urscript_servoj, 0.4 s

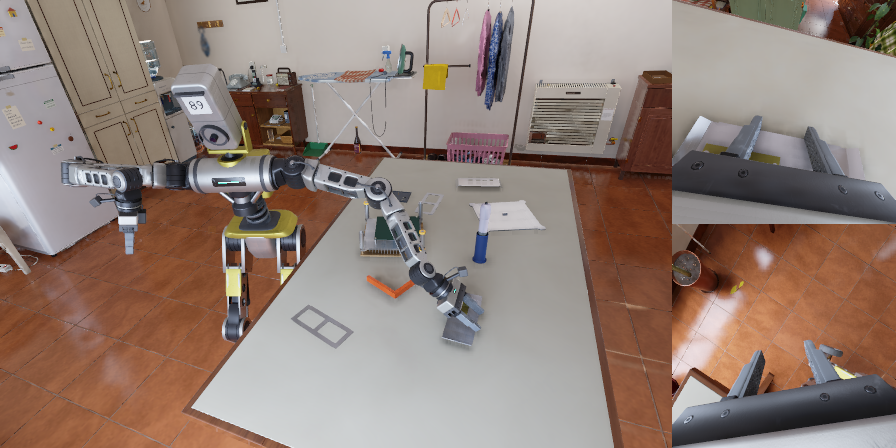R joints 121 52 -99 122 -80 104 -53, 372 -234 275, 15 -26 -95, -86 -50 0, 56. L joints 60 76 -98 54 -143 36 98, 386 788 17, 24 75 -61, 95 -31 0, 60. Torso joints 357. Base. Camera 1241 563 873, -84 -16 -52, -13 99 -9
servoj([2.1109, 0.9004, -1.7291, 2.1296, -1.3889, 1.8137, -0.9182]) # right
rq_move(126) # right
servoj([1.0389, 1.3184, -1.7049, 0.9396, -2.4995, 0.6323, 1.7119]) # left
rq_move(116) # left
set_torso([0.357])
set_base([0.000, 0.000, 0.0000])

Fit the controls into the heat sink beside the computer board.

servoj([2.1109, 0.8992, -1.7290, 2.1288, -1.3887, 1.8138, -0.9180]) # right
servoj([1.0248, 1.4135, -1.6898, 1.1992, -2.6216, 0.7664, 1.8567]) # left
set_base([0.000, 0.000, 0.0001])
